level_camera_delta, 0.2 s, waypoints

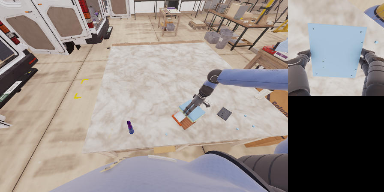R 429 746 444, 0 100 -1, -85 0 -52, 144, tips 0 -85 177, 15 82 178, -15 82 179. Base. Head -4 51. Camera 946, 0 78 62, 100 1 0

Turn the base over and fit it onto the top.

R500506500501501501485t500534505i500471505m500473504 B500500500
